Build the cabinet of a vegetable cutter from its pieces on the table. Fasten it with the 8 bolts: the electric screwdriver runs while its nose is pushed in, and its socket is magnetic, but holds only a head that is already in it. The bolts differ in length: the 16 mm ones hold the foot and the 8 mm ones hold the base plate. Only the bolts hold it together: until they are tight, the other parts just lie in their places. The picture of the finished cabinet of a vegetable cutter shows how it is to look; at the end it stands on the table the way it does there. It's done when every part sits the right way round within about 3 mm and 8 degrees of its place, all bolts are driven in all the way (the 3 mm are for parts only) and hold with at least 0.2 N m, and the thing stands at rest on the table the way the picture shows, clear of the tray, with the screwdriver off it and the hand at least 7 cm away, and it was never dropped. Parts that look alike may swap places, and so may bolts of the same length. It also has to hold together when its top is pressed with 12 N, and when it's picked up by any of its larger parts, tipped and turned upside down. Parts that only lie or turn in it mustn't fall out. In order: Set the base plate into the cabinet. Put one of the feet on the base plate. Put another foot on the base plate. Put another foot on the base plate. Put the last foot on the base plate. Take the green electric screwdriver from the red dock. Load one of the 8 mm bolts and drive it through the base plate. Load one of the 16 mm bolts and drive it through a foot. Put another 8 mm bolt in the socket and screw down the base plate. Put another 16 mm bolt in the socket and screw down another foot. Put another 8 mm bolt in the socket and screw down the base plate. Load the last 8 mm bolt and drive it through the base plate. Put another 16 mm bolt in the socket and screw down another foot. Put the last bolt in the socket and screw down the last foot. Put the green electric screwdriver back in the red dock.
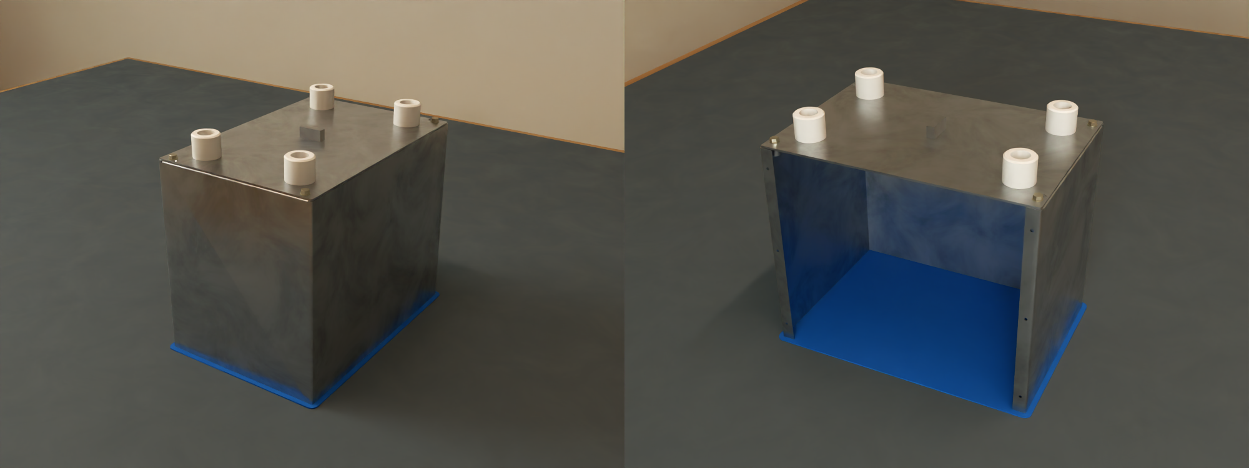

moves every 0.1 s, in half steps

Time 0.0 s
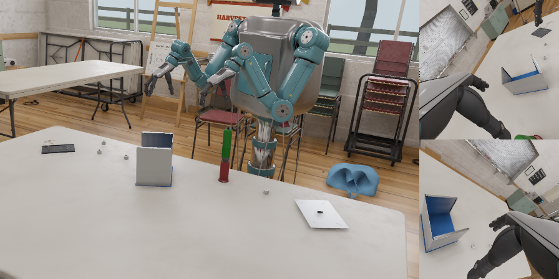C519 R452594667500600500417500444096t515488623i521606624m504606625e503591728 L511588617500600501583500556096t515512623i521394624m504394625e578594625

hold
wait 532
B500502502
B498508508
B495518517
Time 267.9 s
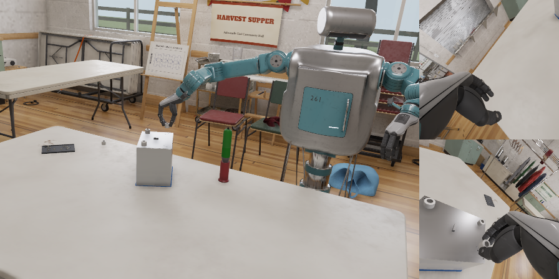C519 R463620639498600498408500539015t515529624i522559626m504559625e512571700 L654603537500600501571499570036t515479625i521427626m504428626e741569571

R500500500500500500500
Rm500499500
Rt501507498
hold
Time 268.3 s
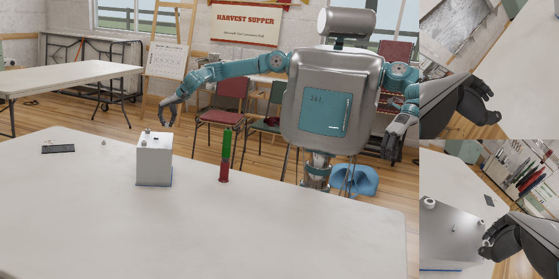C519 R463620639498600497408500539015t515530624i522559626m504559626e512571700 L654603537500600501571499570036t515479625i521427626m504428626e741569571

hold
hold
Rm500498499
hold
hold
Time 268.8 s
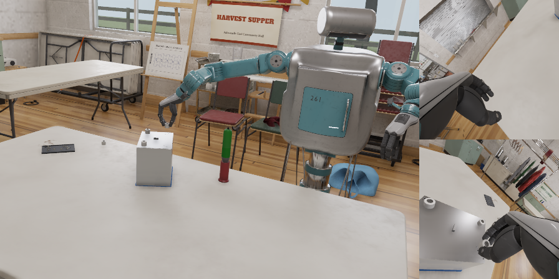C519 R463620639498600497408500539015t515530624i522559626m504559625e512571700 L654603537500600501571499570036t515479625i521427626m504428626e741569571

hold
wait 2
Rt500507499
hold
hold
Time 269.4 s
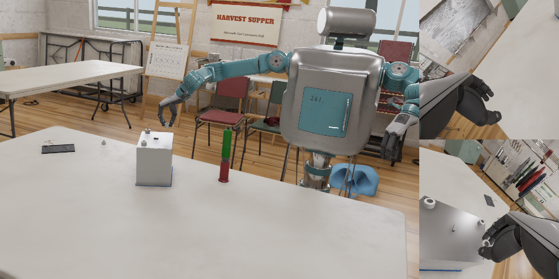C519 R463620639498600497408500539015t515529625i522559626m504559625e512571700 L654603537500600501571499570036t515479625i521427626m504428626e741569571

Rt501507498
hold
hold
hold
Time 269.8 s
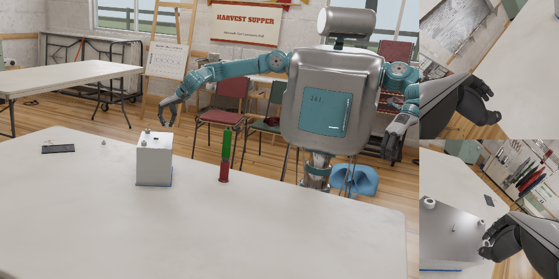C519 R463620639498600497408500539015t515530624i522559626m504559625e512571700 L654603537500600501571499570036t515479625i521427626m504428626e741569571

R500506502
R501518506500500502500
R501526508
R501528508
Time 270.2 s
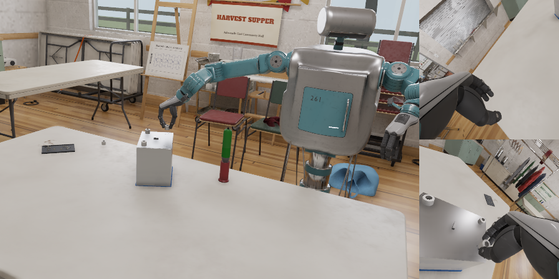C519 R463624640498600498408499539015t515530624i522559626m504559625e513572700 L654603537500600501571499570036t515479625i521427626m504428626e741569571

R501522506
R500516502500502502500
R500510498
R500508496
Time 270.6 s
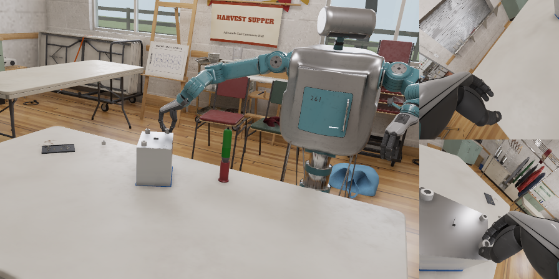C519 R463627641497600498408498540015t515530624i522559626m504559625e513573701 L654603537500600501571499570036t515479625i521427626m504428626e741569571

hold
R502502500
R502502502
R502502504
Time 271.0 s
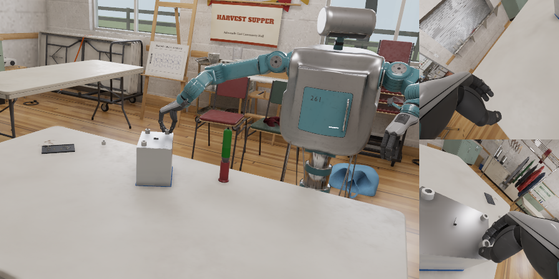C519 R463628641497600498408498540015t515530624i522559626m504559625e513574700 L654603537500600501571499570036t515479625i521427626m504428626e741569571

R500502504
R496502502
hold
R498502498
